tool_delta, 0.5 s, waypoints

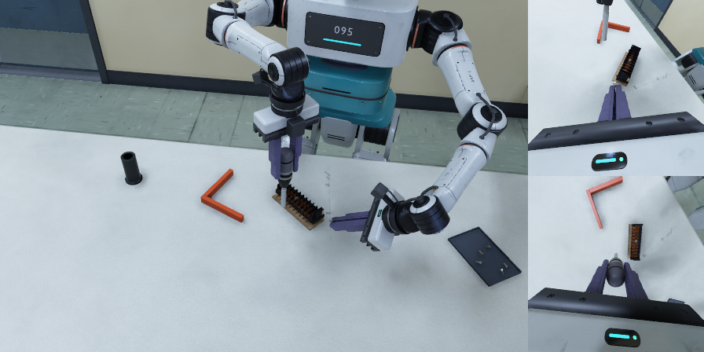R 46 744 776, 0 100 0, 86 0 51, 35. L 176 895 744, -58 67 47, 38 -29 88, 3. Base. Camera 961, 0 70 71, 100 0 0

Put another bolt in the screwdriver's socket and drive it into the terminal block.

R500500499500500500490 L576477562502523538497
